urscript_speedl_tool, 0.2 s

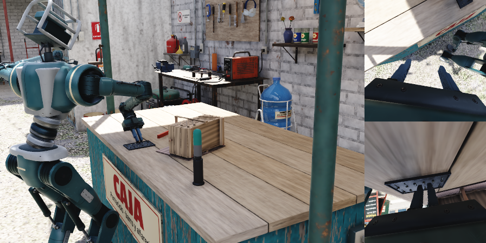R -251 572 1946, 36 74 -57, 84 1 55, 12. L -658 326 2193, 33 94 -9, -26 0 -96, 69. Base. Camera 599, -1 24 97, 100 3 0

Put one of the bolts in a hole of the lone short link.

speedl(in_tool([0.017, 0.003, 0.017, -0.01, -0.06, 0.00]), a=5) # right
rq_move(227) # right
speedl(in_tool([0.000, 0.000, 0.000, 0.00, 0.00, 0.00]), a=5) # left
rq_move(94) # left
set_base([0.000, 0.000, 0.00])
